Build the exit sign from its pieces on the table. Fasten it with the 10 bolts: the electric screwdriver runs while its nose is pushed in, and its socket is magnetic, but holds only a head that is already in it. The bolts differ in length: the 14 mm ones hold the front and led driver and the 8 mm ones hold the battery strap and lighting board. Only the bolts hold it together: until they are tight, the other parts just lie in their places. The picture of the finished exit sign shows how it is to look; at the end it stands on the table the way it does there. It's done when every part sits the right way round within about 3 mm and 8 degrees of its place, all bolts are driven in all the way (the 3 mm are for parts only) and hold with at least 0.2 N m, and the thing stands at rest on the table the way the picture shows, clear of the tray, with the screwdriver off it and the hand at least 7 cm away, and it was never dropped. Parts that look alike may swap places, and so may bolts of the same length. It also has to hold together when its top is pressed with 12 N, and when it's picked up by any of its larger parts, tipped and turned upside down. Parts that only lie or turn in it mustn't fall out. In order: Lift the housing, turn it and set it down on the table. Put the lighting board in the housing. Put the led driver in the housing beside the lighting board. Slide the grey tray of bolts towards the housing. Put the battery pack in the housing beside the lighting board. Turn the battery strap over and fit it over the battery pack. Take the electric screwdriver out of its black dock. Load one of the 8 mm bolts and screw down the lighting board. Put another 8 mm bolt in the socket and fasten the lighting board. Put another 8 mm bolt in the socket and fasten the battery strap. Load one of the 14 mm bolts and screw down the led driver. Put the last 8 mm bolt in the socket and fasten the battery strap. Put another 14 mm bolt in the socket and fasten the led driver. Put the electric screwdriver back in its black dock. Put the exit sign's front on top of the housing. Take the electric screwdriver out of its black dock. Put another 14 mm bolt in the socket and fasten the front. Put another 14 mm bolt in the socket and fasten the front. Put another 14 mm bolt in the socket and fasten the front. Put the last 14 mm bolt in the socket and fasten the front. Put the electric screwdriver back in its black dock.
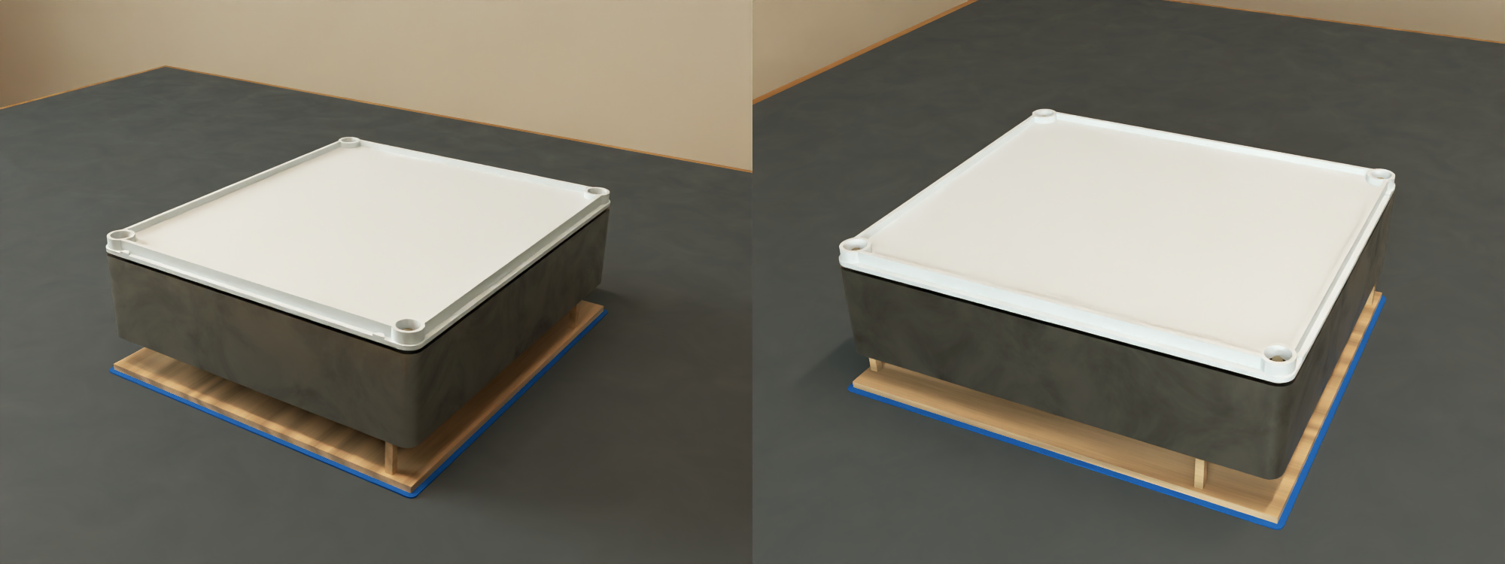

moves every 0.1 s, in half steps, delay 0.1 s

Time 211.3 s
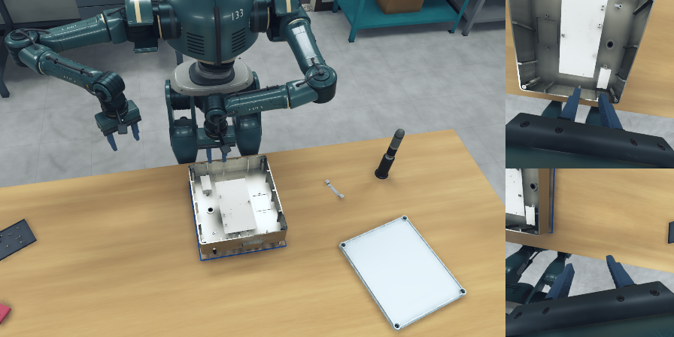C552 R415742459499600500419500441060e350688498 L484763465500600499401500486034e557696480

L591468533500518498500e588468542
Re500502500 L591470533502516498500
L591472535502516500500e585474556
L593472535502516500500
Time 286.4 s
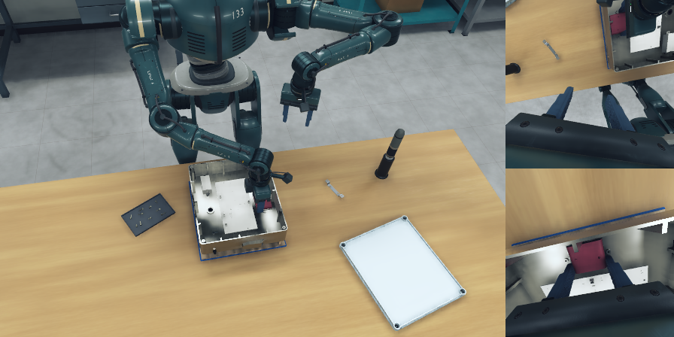C552 R516795445500600500520500402057e445726469 L543742486500600499403500522060e606683528

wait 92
R502500496
R502500498
hold
hold
hold
hold
hold
hold
hold
hold
hold
hold
hold
hold
hold
hold
hold
hold
hold
hold
hold
hold
hold
hold
hold
hold
hold
hold
hold
hold
hold
hold
hold
hold
hold
hold
hold
hold
hold
hold
hold
hold
hold
hold
R500500498
R500500500
hold
R498500502
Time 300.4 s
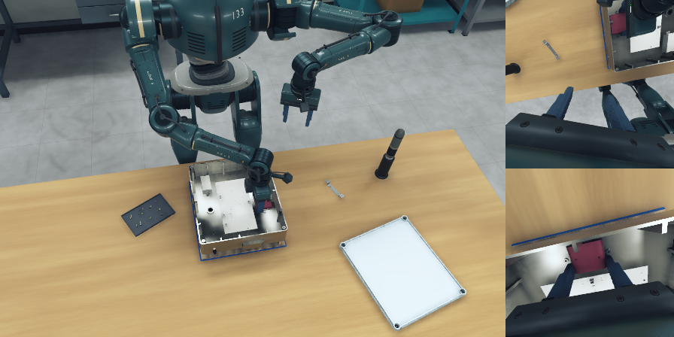C552 R516795445500600500520500402057e445726469 L543742486500600499403500522060e606683528

hold
hold
hold
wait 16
R500500500500500500514
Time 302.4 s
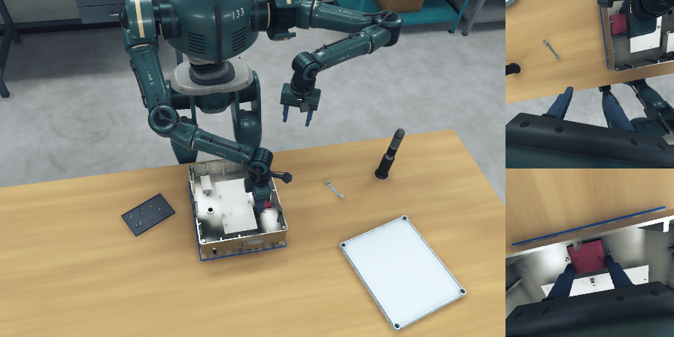C552 R515795445500600500520500402057e445726469 L543742486500600499403500522060e606683528

R500500500500500500505
hold
hold
R500496500
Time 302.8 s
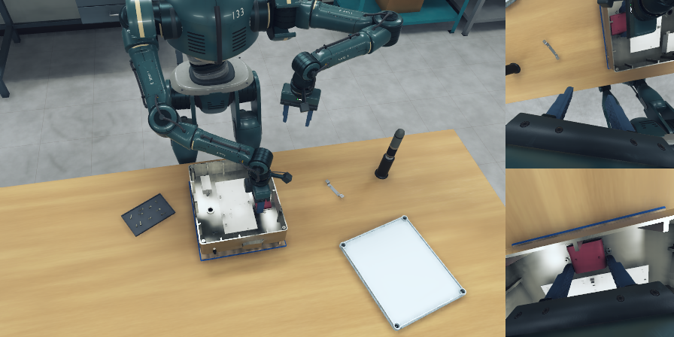C552 R515795445500600500520500402062e445726469 L543742486500600499403500522060e606683528

R500484500
R498468500
R498446500
R498428500
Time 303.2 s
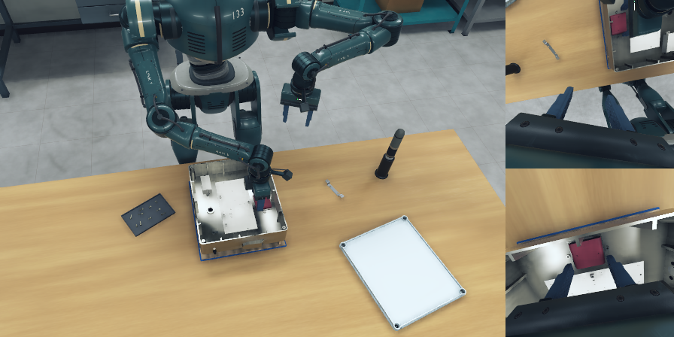C552 R515790445500600500520500402062e444725468 L543742486500600499403500522060e606683528

R494414499500504500500
R484414504500508500500
R461424510500516500500
R438440516502526502503
